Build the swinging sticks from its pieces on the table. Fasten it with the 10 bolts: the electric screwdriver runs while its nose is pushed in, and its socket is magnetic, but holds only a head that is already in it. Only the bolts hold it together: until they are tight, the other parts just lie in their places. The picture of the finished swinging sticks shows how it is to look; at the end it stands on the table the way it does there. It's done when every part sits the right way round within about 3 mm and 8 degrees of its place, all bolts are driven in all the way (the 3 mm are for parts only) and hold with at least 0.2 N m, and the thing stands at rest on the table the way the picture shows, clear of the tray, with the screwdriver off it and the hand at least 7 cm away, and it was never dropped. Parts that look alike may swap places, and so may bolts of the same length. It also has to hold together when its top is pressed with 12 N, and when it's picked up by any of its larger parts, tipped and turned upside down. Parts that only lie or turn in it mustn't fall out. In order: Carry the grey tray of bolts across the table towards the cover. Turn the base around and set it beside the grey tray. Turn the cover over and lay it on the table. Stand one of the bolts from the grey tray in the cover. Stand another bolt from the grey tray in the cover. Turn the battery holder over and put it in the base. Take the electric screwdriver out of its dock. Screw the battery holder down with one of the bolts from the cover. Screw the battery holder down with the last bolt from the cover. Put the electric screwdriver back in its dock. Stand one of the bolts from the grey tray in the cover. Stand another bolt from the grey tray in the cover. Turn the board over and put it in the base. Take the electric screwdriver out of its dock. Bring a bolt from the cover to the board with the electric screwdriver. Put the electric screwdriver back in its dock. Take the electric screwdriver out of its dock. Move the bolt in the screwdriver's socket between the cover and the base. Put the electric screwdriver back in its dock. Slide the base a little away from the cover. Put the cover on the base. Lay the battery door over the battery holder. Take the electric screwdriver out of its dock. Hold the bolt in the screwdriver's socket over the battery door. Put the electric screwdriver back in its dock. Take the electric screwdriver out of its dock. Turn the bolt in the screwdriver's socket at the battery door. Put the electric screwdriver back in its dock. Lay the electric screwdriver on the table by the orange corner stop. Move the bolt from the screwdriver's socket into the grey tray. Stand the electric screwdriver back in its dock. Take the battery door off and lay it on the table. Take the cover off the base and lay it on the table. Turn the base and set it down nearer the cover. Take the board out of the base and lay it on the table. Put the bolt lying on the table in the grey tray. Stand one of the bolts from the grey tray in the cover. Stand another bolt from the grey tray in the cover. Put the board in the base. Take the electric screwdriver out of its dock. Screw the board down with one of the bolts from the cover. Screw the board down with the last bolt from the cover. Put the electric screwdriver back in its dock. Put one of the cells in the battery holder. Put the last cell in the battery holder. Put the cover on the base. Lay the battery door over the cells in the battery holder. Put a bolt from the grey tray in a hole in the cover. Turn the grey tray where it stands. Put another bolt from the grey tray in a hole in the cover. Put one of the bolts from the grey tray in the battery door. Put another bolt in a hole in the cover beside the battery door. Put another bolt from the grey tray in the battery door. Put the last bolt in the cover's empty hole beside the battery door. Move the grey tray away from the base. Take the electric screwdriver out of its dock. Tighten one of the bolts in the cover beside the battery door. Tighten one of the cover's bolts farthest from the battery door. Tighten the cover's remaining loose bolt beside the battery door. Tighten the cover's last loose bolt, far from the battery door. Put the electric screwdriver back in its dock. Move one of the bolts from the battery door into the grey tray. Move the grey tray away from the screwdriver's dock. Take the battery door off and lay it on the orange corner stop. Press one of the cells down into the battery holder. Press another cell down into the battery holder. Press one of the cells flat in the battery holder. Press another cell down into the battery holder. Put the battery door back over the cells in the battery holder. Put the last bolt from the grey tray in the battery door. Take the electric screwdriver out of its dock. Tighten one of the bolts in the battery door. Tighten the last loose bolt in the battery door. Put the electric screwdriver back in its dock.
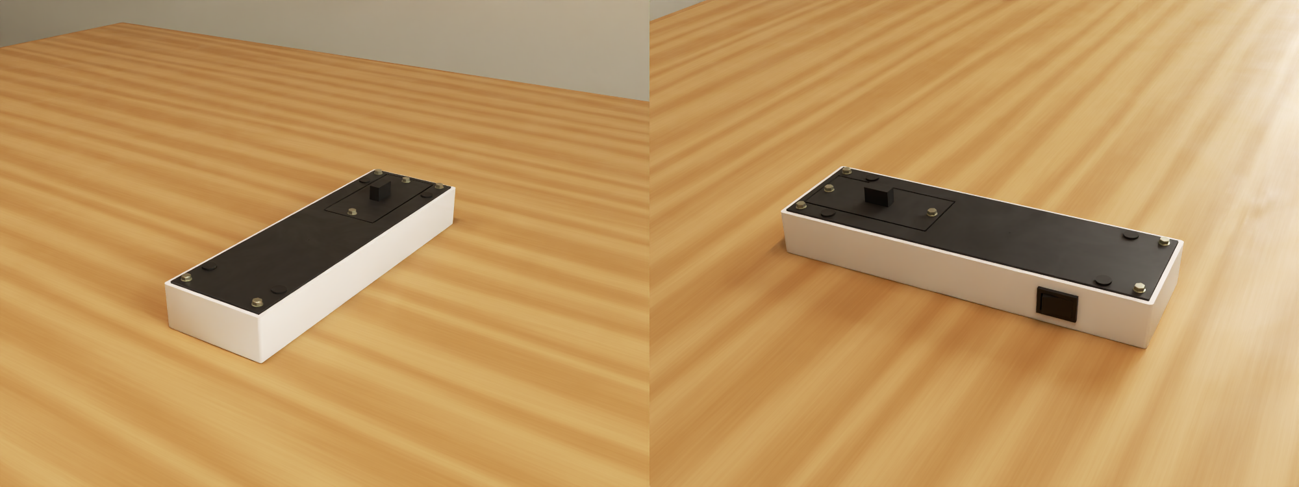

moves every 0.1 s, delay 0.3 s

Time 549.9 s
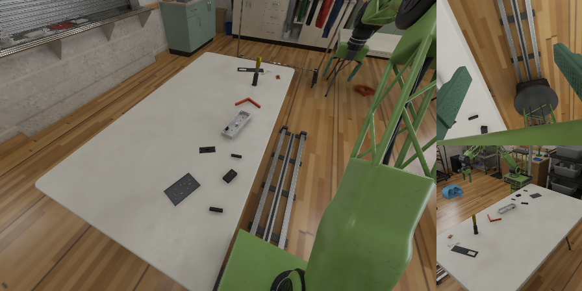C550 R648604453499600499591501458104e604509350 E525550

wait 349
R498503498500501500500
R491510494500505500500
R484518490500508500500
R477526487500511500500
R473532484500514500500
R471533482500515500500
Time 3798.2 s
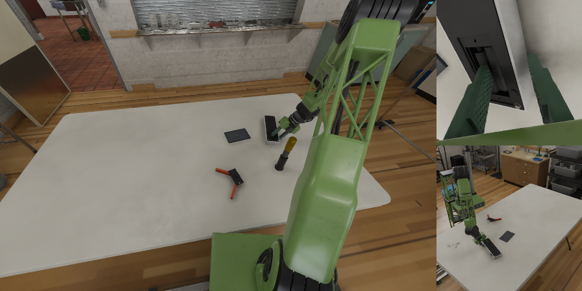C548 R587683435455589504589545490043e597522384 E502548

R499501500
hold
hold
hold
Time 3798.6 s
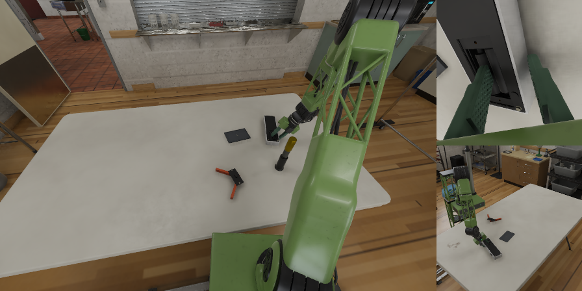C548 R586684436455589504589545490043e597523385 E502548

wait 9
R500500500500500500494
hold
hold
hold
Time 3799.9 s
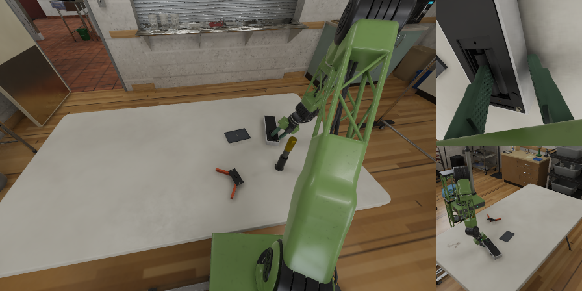C548 R586684436455589504589545490043e597523385 E502548

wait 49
R501500500
hold
R501499500
R501499500
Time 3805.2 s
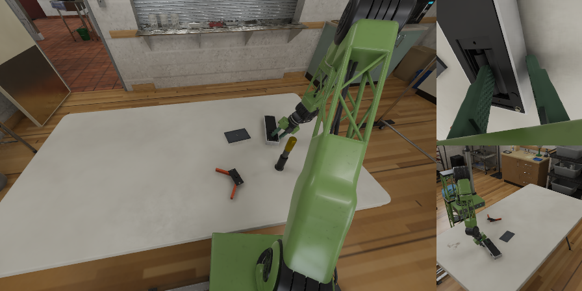C548 R586684436455589504589545490039e597523385 E502548

R501499500
R501499500
hold
hold
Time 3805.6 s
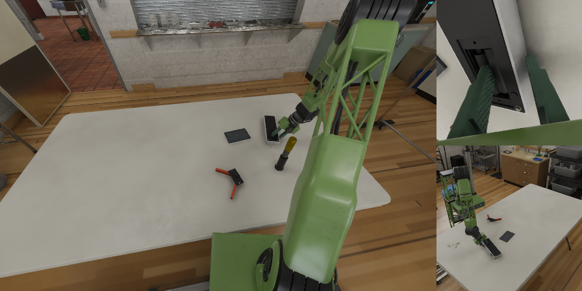C548 R587684436455589504589545490038e597523385 E502548

hold
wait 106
R500500500500500500506
hold
hold
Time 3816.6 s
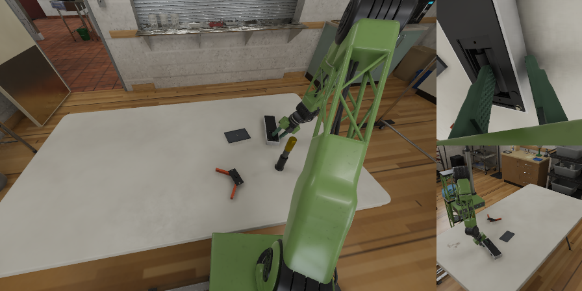C548 R587684436455589504589545490037e597523385 E502548

hold
hold
hold
R501500500
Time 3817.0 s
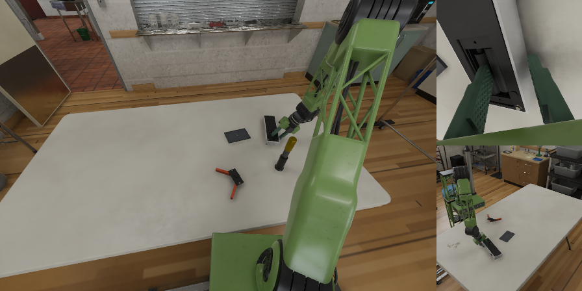C548 R587684436455589504589545490043e597523385 E502548

hold
R500501500
R499501500
R499501500
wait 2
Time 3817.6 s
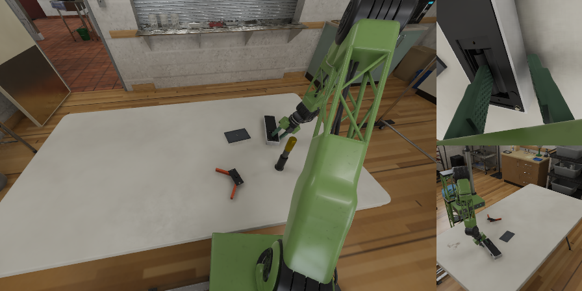C548 R587684436455589504589545490043e597523385 E502548

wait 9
R500500500500500500493
hold
hold
hold
hold
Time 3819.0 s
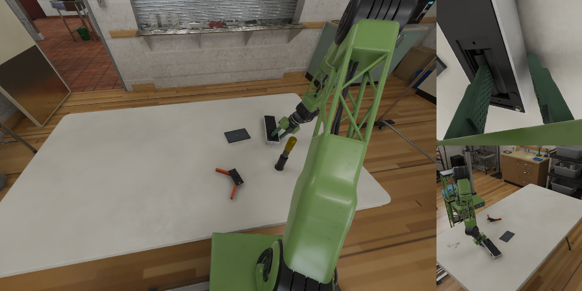C548 R587684436455589504589545490039e597523385 E502548

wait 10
R500499500
hold
hold
hold
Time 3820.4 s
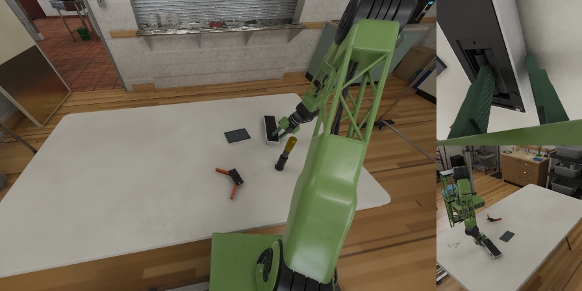C548 R587684436455589504589545490038e597523385 E502548

hold
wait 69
R500500500500500500506
R501500500
R501499499
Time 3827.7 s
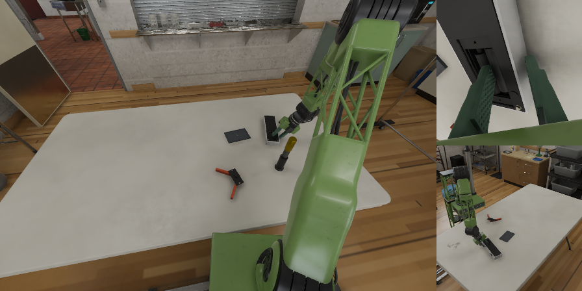C548 R587684436455589504589545490037e597523385 E502548

hold
R499500500
R499502501
hold
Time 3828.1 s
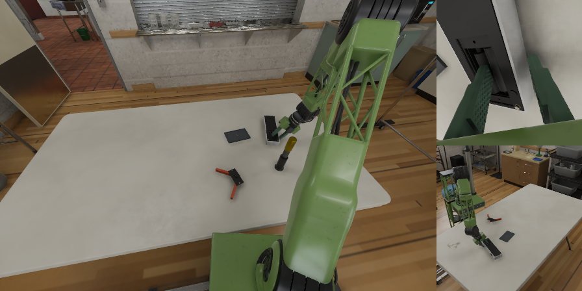C548 R587683435455589504589545490043e597523385 E502548

R499501500
R499501500
hold
hold
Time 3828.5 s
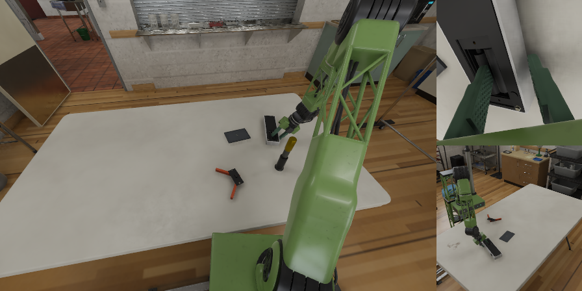C548 R587684436455589504589545490043e597523385 E502548

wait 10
R500500500500500500494
hold
hold
hold
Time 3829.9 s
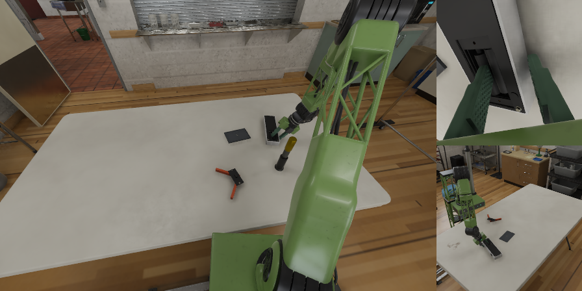C548 R587684436455589504589545490043e597523385 E502548

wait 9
R501499500
hold
R501499500
R501499500
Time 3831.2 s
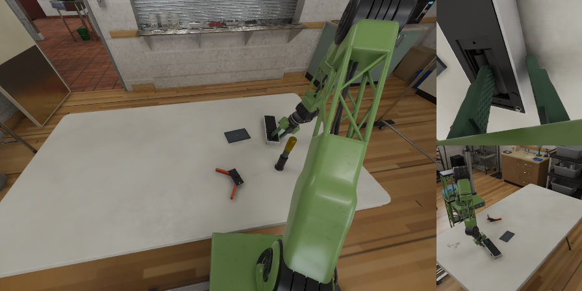C548 R586684436455589504589545490039e597523385 E502548

hold
hold
hold
hold
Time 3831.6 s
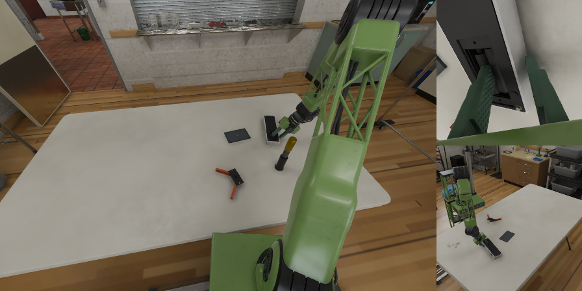C548 R587684436455589504589545490038e597523385 E502548

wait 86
R500500500500500500506
hold
hold
hold
R501500500
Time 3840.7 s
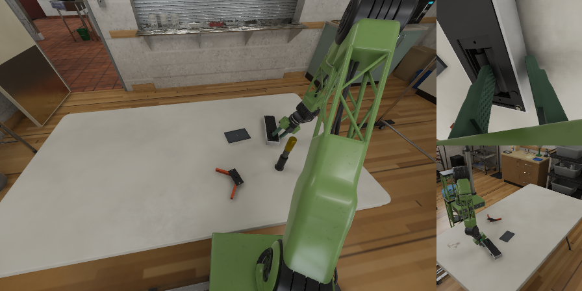C548 R587684436455589504589545490041e597523385 E502548

R501501500
R499501500
R499501500
R500501500
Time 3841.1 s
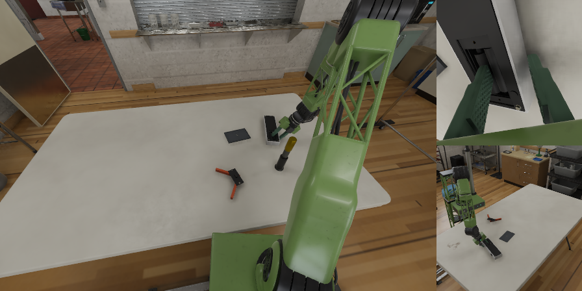C548 R587684436455589504589545490043e598523385 E502548

hold
hold
hold
hold
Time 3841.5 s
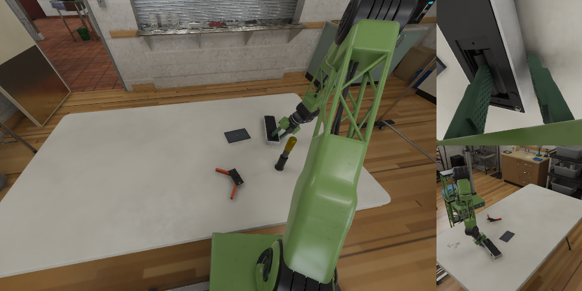C548 R587684436455589504589545490043e597523385 E502548

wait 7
R499500500500500500493
hold
R500500500
hold
hold
hold
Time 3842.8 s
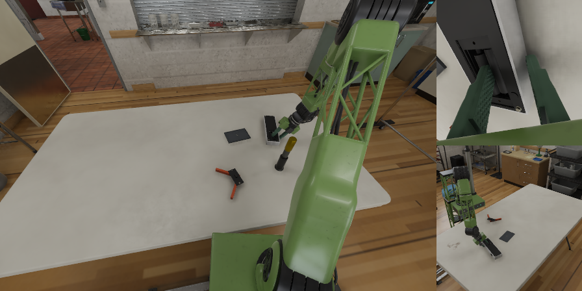C548 R587684436455589504589545490039e597523385 E502548

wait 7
R501500500
R501499500
R501499500
R501499500
hold
